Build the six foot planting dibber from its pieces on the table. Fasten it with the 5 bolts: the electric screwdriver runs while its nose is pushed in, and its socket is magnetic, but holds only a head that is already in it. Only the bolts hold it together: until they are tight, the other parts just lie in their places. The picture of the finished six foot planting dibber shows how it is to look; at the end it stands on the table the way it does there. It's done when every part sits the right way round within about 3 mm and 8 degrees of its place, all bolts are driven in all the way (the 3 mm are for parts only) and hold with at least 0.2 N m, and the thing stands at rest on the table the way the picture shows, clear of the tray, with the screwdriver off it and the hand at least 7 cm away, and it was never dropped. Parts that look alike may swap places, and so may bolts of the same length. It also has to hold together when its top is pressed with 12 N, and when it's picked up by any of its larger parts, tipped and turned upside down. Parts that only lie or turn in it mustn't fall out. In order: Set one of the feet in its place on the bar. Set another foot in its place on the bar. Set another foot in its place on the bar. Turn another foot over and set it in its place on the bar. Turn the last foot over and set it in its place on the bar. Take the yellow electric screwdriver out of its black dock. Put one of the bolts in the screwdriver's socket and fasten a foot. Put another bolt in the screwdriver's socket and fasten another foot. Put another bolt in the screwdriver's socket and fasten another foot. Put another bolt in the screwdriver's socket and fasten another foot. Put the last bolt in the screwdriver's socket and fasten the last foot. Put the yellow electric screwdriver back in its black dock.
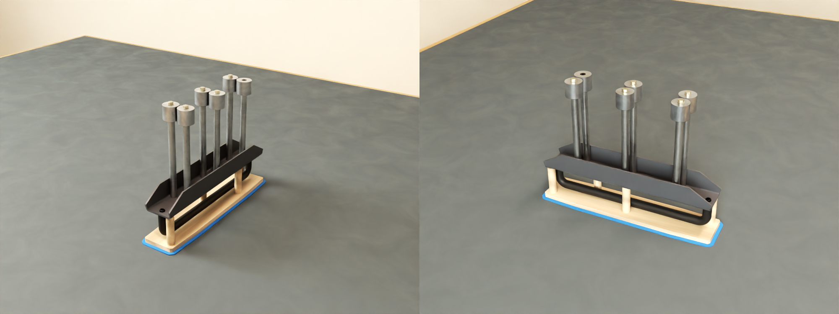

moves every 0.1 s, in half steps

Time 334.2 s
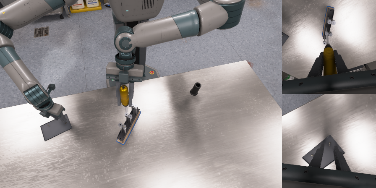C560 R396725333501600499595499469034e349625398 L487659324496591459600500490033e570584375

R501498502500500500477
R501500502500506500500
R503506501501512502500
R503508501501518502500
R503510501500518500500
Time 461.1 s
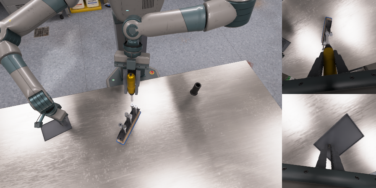C560 R398730329499600500407499536013e353634396 L493659338496591459600500490033e579583377

R503470505500500500522
R503466510
R503472512
R503482510
hold
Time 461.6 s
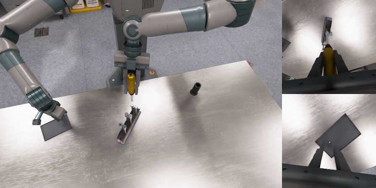C560 R399724331499600500407499536035e352631397 L493659338496591459600500490033e579583377

R502496503
hold
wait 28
R501498502499500498474
R500502500499502498500
R499506498
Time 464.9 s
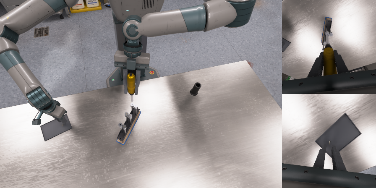C560 R399725331500600500407500536007e352631397 L493659338496591459600500490033e579583377

R500510500500504500500
R500512500
R501512502
R501510502
R502508503
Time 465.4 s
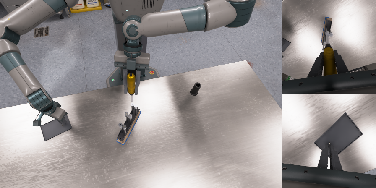C560 R399727330500600501407500538007e352633397 L493659338496591459600500490033e579583377

R502506503
R502506503
R501504502
R501504502
R501502502
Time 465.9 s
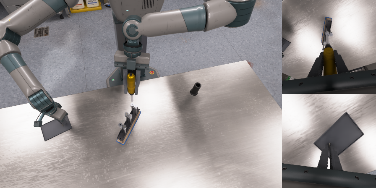C560 R399729330500600501407500538007e353634396 L493659338496591459600500490033e579583377

R502502503
R502502503
R502502503
R501502502
R501502502
R503504501500500500503
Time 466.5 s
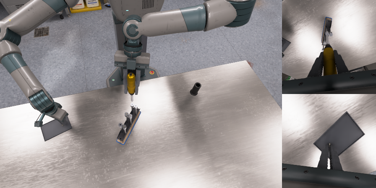C560 R399730330500600500407500538007e353634396 L493659338496591459600500490033e579583377

R501498502500500500503
R501498502500500500503
hold
hold
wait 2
R501498502500500500503
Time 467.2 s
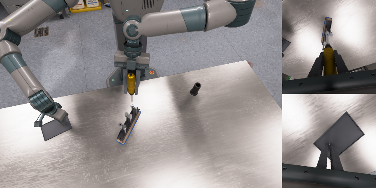C560 R398730330500600501407500538010e353634396 L493659338496591459600500490033e579583377

R500498500500500500503
R501498497500500500494
R500498496
R500498496
hold
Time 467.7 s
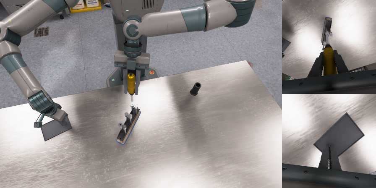C560 R398730329500600501407500538004e353634396 L493659338496591459600500490033e579583377

R500498500498500501495
hold
hold
hold
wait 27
L502500503
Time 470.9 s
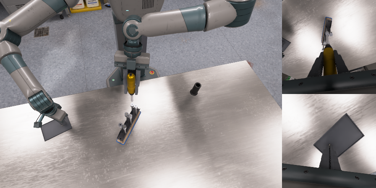C560 R398730329500600500407500538002e353634396 L493659338496591459600500490033e579583377

L501504502
L501508502
L501510502
L501510502
L503512501
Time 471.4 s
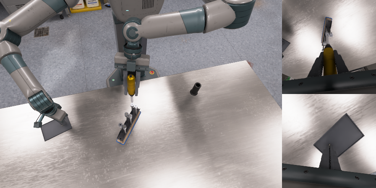C560 R398730329500600500407500538002e353634396 L493661338496591459600500490033e579585377

L503510501
L501508502
hold
L500500504
L502500503
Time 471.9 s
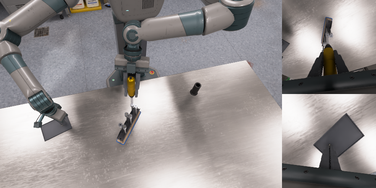C560 R398730329500600500407500538002e353634396 L493663337496591459600500490033e578586376

L502502503
hold
L502500503
L502500503
L504500502
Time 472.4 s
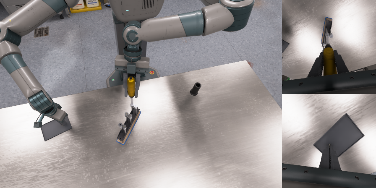C560 R398730329500600500407500538002e353634396 L493664337496591459600500490033e578587376

L502496503
hold
hold
L501496502
hold
hold
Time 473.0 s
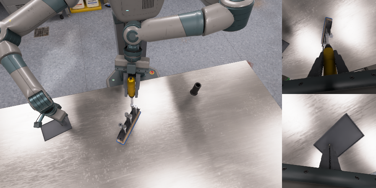C560 R398730329500600500407500538002e353634396 L493664337496591459599500490033e578587376

hold
L503496501
L504498500
L505498497
L504498500
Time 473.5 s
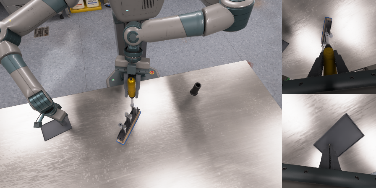C560 R398730329500600500407500538002e353634396 L493664337496591459599500490033e579587376

L504498502
L504500507
L502500508
L501500506
L499500505
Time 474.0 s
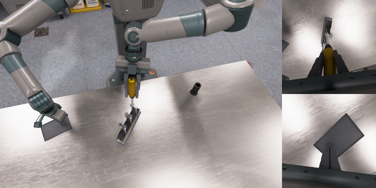C560 R398730329500600500407500538002e353634396 L493664337496591459600500490033e579587376

hold
L498498504
L498496501
L500494500
L502496499
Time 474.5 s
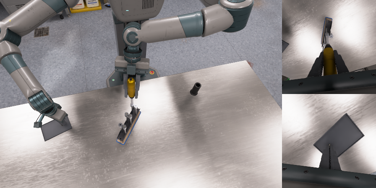C560 R398730329500600500407500538002e353634396 L493665337496591459599499490033e578587376

L503498501
L505500501
hold
L505500504
hold
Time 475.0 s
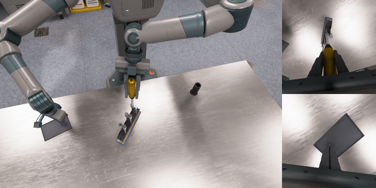C560 R398730329500600500407500538002e353634396 L493665337496591459600500490033e579588376

L501500506
hold
hold
L500498504
hold
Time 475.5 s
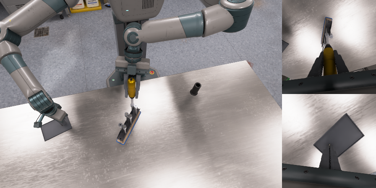C560 R398730329500600500407500538002e353634396 L493665337496591459600500490033e579588376

L501498502
hold
hold
hold
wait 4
Le501522497
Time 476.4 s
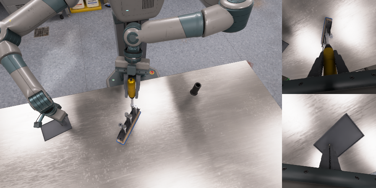C560 R398730329500600500407500538002e353634396 L493665337496591459600500490033e579588376

hold
L502498503
hold
L503498505
hold
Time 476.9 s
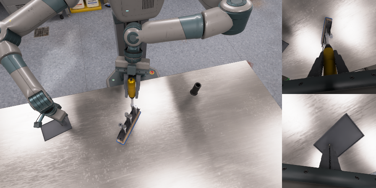C560 R398730329500600500407500538002e353634396 L493665337496591459600500490033e579590376

L501498506
L499498505
hold
L497498502
L498498501
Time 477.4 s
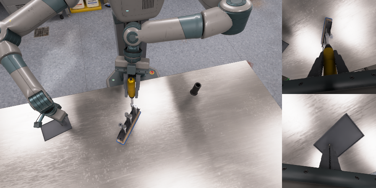C560 R398730329500600500407500538002e353634396 L493665337497591459600499490033e579590376

L500498500
hold
L504496500
L505498501
hold
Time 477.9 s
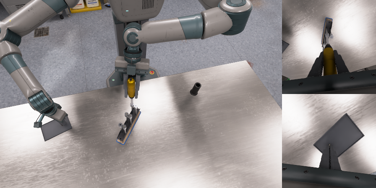C560 R398730329500600500407500538002e353634396 L493665337496591459599500490033e579590376

hold
hold
L503500505
hold
L500498504
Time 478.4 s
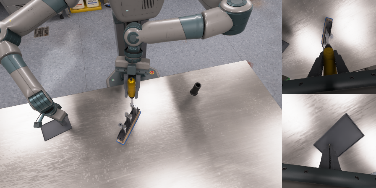C560 R398730329500600500407500538002e353634396 L493665337496591459600500490033e579590376

hold
L501500502
hold
hold
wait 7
L503504501
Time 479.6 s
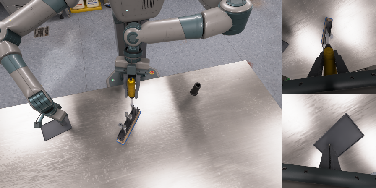C560 R398730329500600500407500538002e353634396 L493665337496591459600500490033e579590376

L503506501
L504506502
L504506502
hold
L501506502
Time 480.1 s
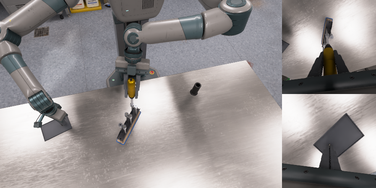C560 R398730329500600500407500538002e353634396 L493666337496591459600500490033e579591376

L503506501
L503508501
hold
hold
L504506502
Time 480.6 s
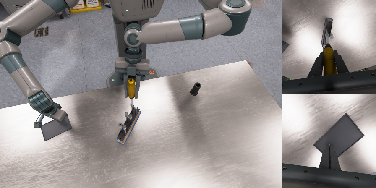C560 R398730329500600500407500538002e353635396 L493666337496591459599500490033e579591376

hold
L504508502
hold
hold
hold
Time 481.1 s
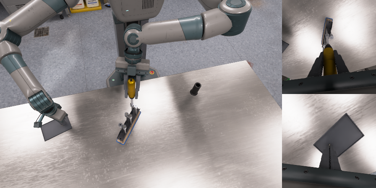C560 R398730329500600500407500538002e353635396 L493667337496591459600500490033e579591376

L503508501
hold
hold
hold
hold
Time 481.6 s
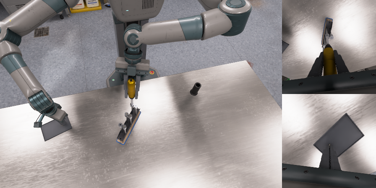C560 R398730329500600500407500538002e353635396 L493667337496591459600500490033e579591376

L503508501
hold
hold
L504508502
hold
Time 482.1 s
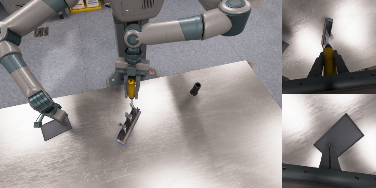C560 R398730329500600500407500538002e353635396 L493667337496591459599500490033e579591376

hold
L503508501
hold
hold
hold
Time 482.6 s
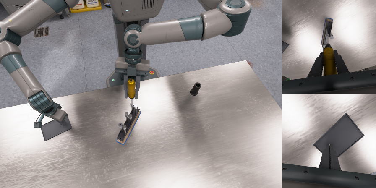C560 R398730329500600500407500538002e353635396 L493667337496591459600500490033e579592376

L503508501
hold
hold
L504508502
hold
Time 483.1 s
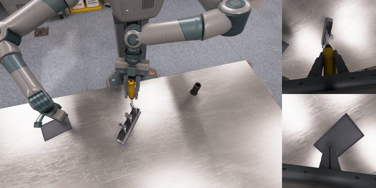C560 R398730329500600500407500538002e353635396 L493667337496591459600500490033e579592376

hold
L503508501
hold
hold
hold
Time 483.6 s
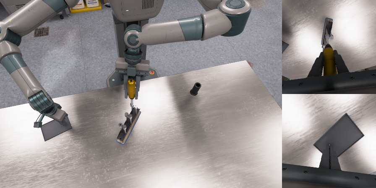C560 R398730329500600500407500538002e353635396 L493667337496591459600500490033e579592376

L503508501
hold
hold
hold
hold
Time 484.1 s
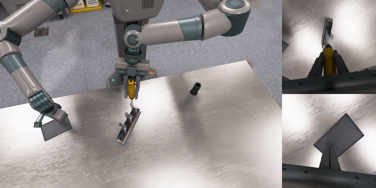C560 R398730329500600500407500538002e353635396 L493668337496591459600500490033e579592376

hold
hold
hold
hold
hold
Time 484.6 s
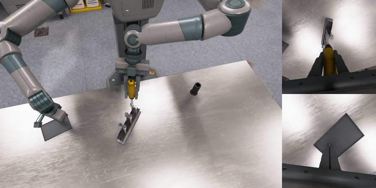C560 R398730329500600500407500538002e353635396 L493668337496591459600500490033e579592376

hold
hold
Le498518497
hold
hold
